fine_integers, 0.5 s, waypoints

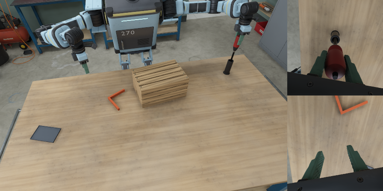R 429 -330 266, -1 0 -100, 94 35 -1, 52. L 340 647 266, 0 1 -100, 100 -8 0, 37. Base. Camera 1332 -90 931, -68 7 -73, 15 99 -4
42946,-33040,26601,-17905,-25750,78,5216,34037,64668,26615,-23041,-21314,-86,3652,0,0,0

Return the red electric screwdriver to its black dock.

42938,-33066,26597,-17905,-25752,78,5216,33969,64633,20099,-23039,-21338,-91,46,1,14,0
